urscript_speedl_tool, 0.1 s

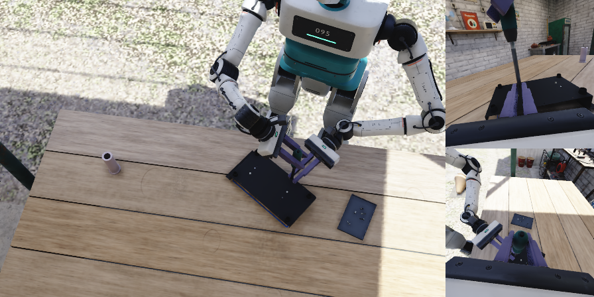R 200 1390 660, 68 70 -23, -33 0 -94, 31. L 191 1557 671, -74 15 -65, -66 0 75, 12. Base. Camera 1661, -3 89 45, 100 4 0

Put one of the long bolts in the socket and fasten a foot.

speedl(in_tool([-0.001, -0.006, -0.012, 0.00, 0.00, 0.00]), a=5) # right
rq_move(214) # right
speedl(in_tool([0.000, -0.005, -0.027, 0.00, 0.00, 0.00]), a=5) # left
rq_move(232) # left
set_base([0.000, 0.000, 0.00])
